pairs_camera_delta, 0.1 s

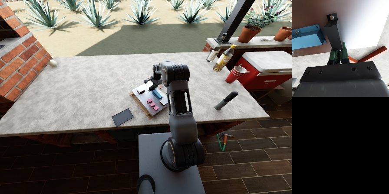R 86 -99 889, -3 60 80, -58 -66 48, 6. Base. Head -4 54. Camera 716, 0 -59 -81

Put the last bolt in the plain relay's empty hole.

position x=+0 y=+1 z=+0 grip=-6 | base forward=+0 left=+0 turn_left=+0.0 | head pan=-0.1 tilt=+0.0
